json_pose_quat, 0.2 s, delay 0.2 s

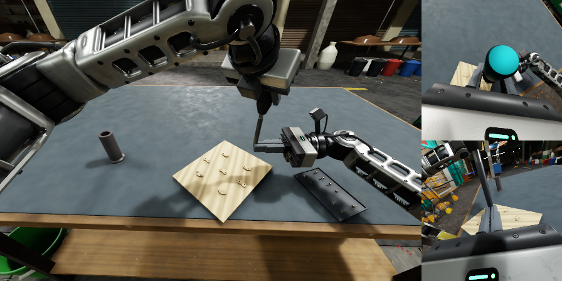R 459 -105 110, 0 100 -6, 100 0 0, 1. L 464 -100 245, 58 -41 -71, -57 -82 0, 35. Base. Camera 127 4 378, 79 4 -61, 5 -100 0
{"right": {"position": [0.459, -0.105, 0.110], "rotation": [0.485, -0.514, -0.516, -0.484], "gripper": 0.001}, "left": {"position": [0.464, -0.100, 0.245], "rotation": [0.116, 0.881, -0.278, 0.365], "gripper": 0.035}, "base": [0.000, 0.000, 0.000]}

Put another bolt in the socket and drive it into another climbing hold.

{"right": {"rotation": [0.485, -0.514, -0.516, -0.485], "gripper": 0.011}, "left": {"position": [0.464, -0.099, 0.246], "rotation": [0.117, 0.881, -0.277, 0.366], "gripper": 0.000}}
